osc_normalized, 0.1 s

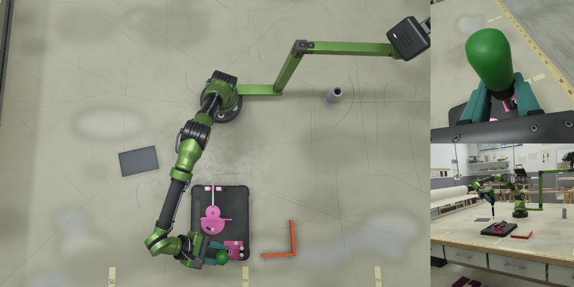R 561 -10 268, 21 80 -57, 97 -26 0, 36. Camera 417 -34 1364, -18 1 -98, 0 100 1

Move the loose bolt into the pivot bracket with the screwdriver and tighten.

[0.034, 0.061, -0.056, 0.000, 0.000, 0.000, 0.57]
